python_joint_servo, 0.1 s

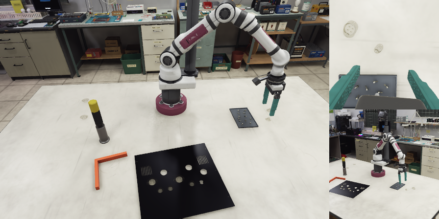R joints -70 42 89 -12 52 -32, 157 446 93, 1 9 -100, 100 -5 0, 80. Camera 883 -28 675, -78 -1 -62, 2 100 -3
arm.servo_j([-1.222, 0.726, 1.550, -0.214, 0.912, -0.560])
arm.gripper.move(0.080)

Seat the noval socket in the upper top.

arm.servo_j([-1.257, 0.778, 1.518, -0.174, 0.853, -0.568])
